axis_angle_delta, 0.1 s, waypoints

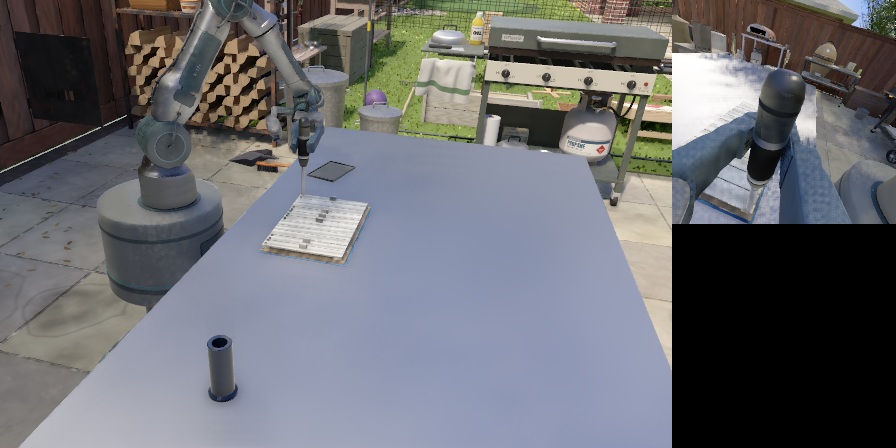R 381 84 171, 17 -95 -27, -98 -17 0, 26. Base. Camera 831 -1270 668, -21 87 -45, 97 26 4

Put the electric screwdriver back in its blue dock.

position: -0.1 0.1 1.3; rotation: -0.28 -0.95 -0.14 0.6; gripper: 0.0
base: 0.0 0.1 0.0
